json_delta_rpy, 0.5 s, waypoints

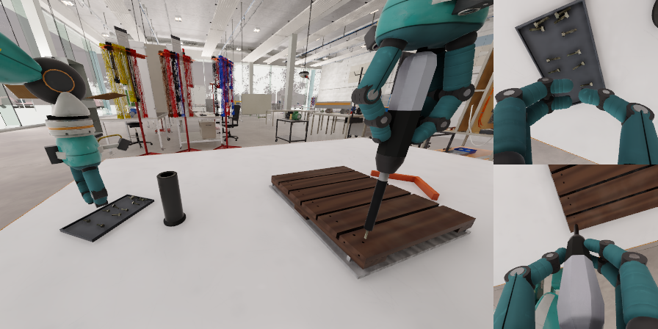R 385 -204 218, 0 -3 -100, 0 -100 3, 18, tips 0 -18 144, 12 18 145, -12 18 145. L 526 288 47, 0 0 -100, -69 -73 0, 6, tips 0 12 129, 12 -11 131, -12 -11 131. Base. Head -4 20. Camera 196 -7 247, 94 -7 -34, -8 -100 0

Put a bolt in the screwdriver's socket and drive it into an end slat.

{"right": {"position": {"x": 1.3, "y": 0.6, "z": -8.2}, "rotation": {"roll": 0.0, "pitch": -0.1, "yaw": 0.0}, "grip": 0.03, "thumb": {"thumb_x": 0.0, "thumb_y": 25.0, "thumb_z": -12.9}, "index": {"index_x": 0.0, "index_y": -21.8, "index_z": -8.8}, "middle": {"middle_x": 0.0, "middle_y": -19.5, "middle_z": -7.4}}, "left": {"position": {"x": -0.3, "y": -0.2, "z": 0.3}, "rotation": {"roll": 0.0, "pitch": -0.3, "yaw": 0.0}, "thumb": {"thumb_x": 0.0, "thumb_y": 0.8, "thumb_z": 0.1}, "index": {"index_x": 0.0, "index_y": -0.8, "index_z": 0.0}, "middle": {"middle_x": 0.0, "middle_y": -0.4, "middle_z": 0.0}}, "base": {"forward": 0.5, "left": -0.3, "turn_left": 0.0}, "head": {"pan": 0.1, "tilt": 0.0}}
